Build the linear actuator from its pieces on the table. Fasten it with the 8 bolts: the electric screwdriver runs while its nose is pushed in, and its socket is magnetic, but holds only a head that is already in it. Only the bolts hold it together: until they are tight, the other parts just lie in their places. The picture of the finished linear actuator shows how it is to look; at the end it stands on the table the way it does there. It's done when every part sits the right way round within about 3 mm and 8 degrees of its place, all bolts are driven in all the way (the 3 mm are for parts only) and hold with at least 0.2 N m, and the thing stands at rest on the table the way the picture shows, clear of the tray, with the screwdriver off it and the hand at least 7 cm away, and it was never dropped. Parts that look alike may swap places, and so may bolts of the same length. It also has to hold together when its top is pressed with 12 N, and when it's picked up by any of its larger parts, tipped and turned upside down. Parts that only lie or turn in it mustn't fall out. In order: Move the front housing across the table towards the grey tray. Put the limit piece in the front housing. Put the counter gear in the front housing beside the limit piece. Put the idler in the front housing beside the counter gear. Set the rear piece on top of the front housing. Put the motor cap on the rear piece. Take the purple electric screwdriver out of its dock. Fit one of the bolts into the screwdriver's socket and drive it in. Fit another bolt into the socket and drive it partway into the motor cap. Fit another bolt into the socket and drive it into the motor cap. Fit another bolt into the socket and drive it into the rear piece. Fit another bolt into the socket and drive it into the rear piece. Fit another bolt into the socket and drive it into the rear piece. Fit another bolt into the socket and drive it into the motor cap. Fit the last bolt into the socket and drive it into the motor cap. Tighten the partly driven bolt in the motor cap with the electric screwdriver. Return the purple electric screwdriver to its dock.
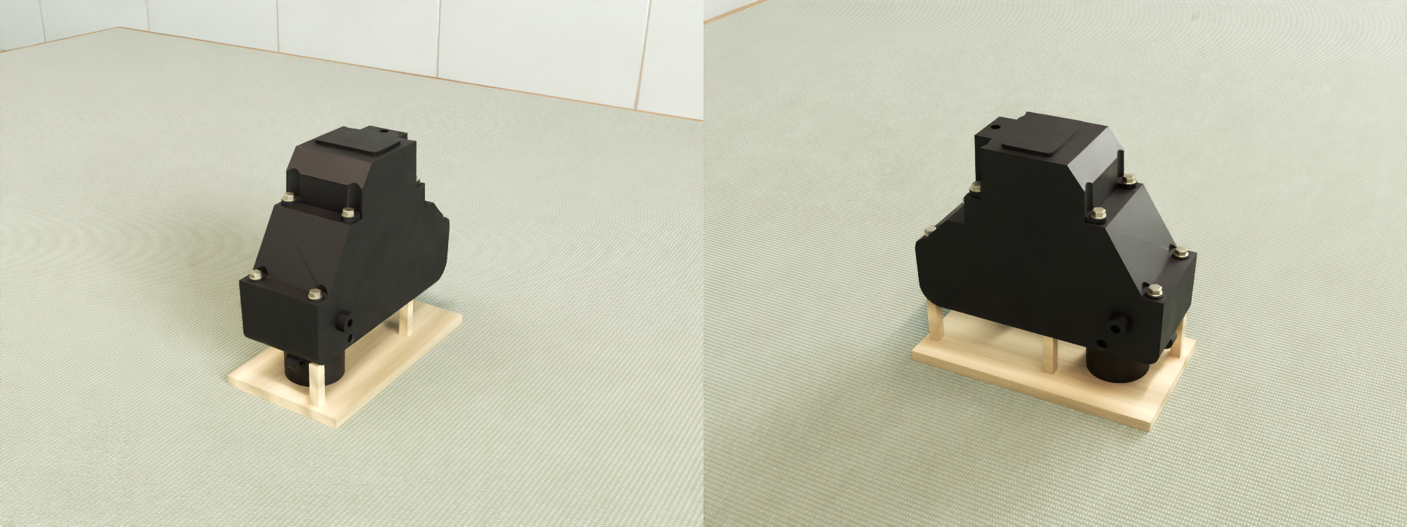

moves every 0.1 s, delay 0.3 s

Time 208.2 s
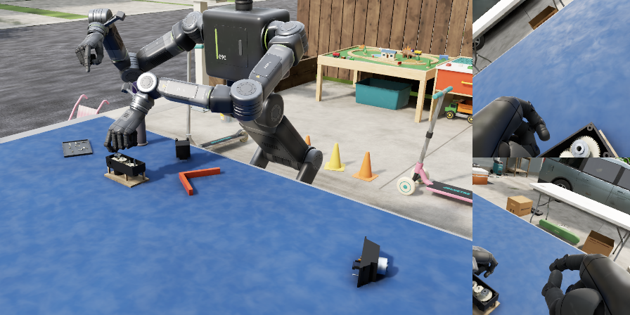C521 R381586671525591466455480413000t533578594i529610622m505540564r490538559l478538554e391603763 L408638616495600503567502575019t516477606i517430608m507457573r490460565l479461559e505596613

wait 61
B500502500
B500510500
B500521500
B500532499
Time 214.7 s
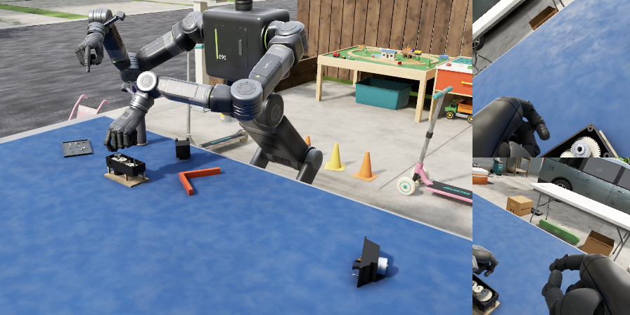C521 R381586671525591466455480413000t533578594i529610622m505540564r490538559l478538554e391603763 L408638616495600503567501575019t516477606i517429608m507456574r490460566l478460560e505595613

B500541499
B500550499
B501557499
B501563499
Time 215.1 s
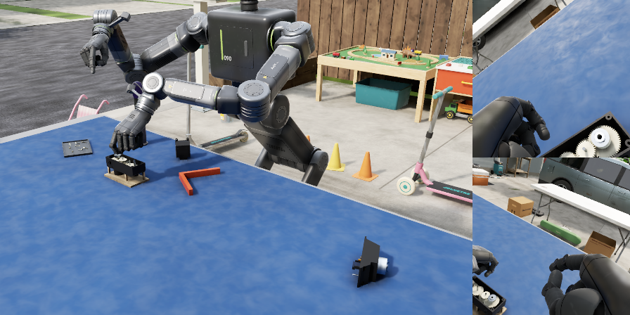C521 R389586665525591466455480413000t533578594i529610622m505540564r490538559l478538554e397603757 L416638609495600502567502574019t516477606i517429608m507456574r490460566l478460560e511595608

B500566499
B500568499
B500568499
B500566499
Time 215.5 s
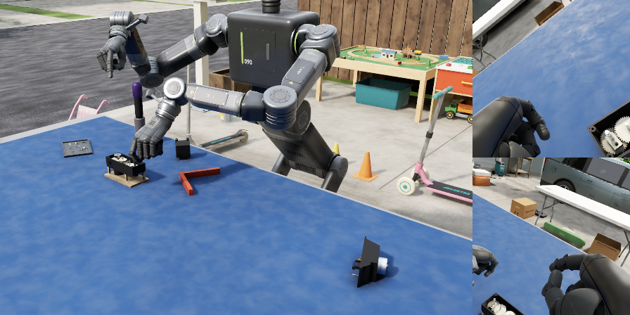C521 R407586648525591466455480413000t533578594i529610622m505540564r490538559l478538554e414603742 L434638593495600503567501574019t516477606i517429608m507456574r490460566l478460560e527595592

B500564499
B501559499
B501551499
B500542499
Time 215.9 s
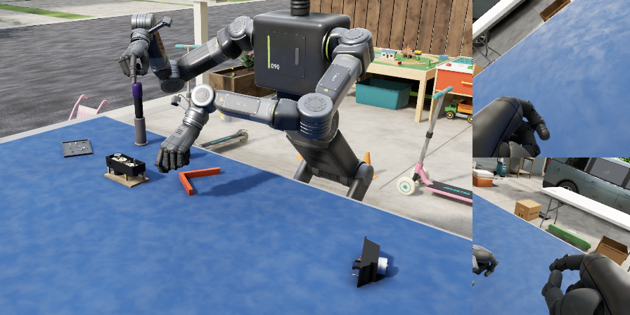C521 R428586630524591466455480413000t533578594i529610622m505540564r490538559l478538554e436603723 L455638574495600503567501574019t516477606i517429608m507456574r490460566l478460560e548595573

B500533499
B500523500
B500512500
hold
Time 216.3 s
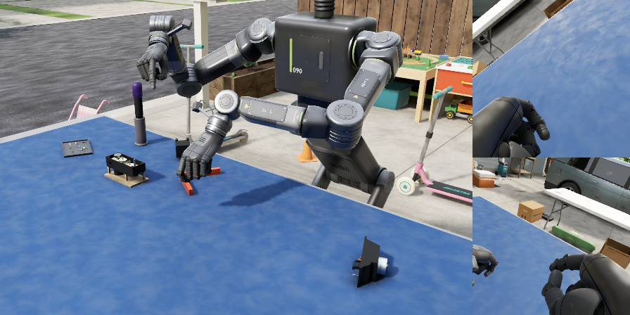C521 R443586615524591466454480413000t533578594i529610622m505540564r490538559l478538554e452603708 L470638560495600503567501574019t516477606i517429608m507456574r490460566l478460560e564595558

hold
hold
hold
hold
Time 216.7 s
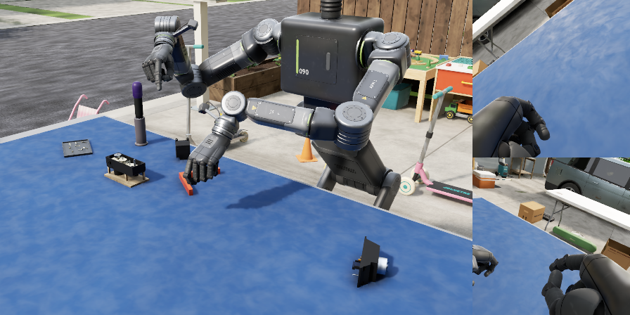C521 R447586613524591466454480413000t533578594i529610622m505540564r490538559l478538554e457603704 L473638557495600503567501574019t516477606i517429608m507456574r490460566l478460560e569595553

hold
hold
hold
hold
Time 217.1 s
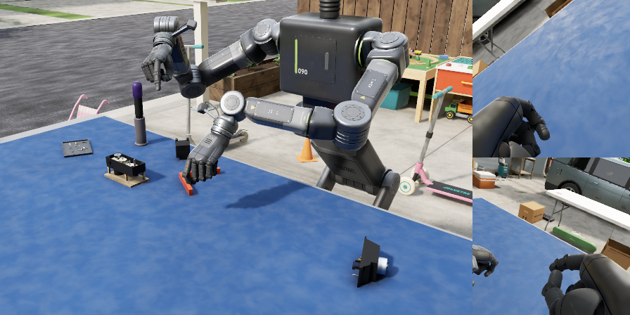C521 R446586613524591466454480413000t533578594i529610622m505540564r490538559l478538554e457603704 L473638557495600503567501574019t516477606i517429608m507456574r490460566l478460560e569595553

hold
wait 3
Lt501501502i499498503
Lt501508512i498488513
Lt502517517i498475516
